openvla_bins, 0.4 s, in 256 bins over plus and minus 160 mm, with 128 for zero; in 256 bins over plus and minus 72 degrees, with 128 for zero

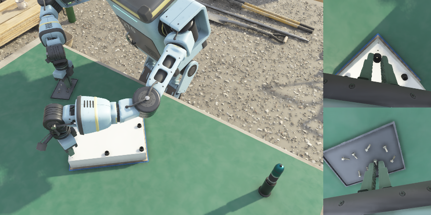R -480 -120 1479, 4 66 75, 26 -73 63, 8. L -356 167 1105, 0 65 76, -65 -58 49, 17. Base. Camera 1819, 0 -65 -76

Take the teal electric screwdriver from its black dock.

127 128 128 128 128 128 16 128 137 138 128 128 128 1 128 128 128
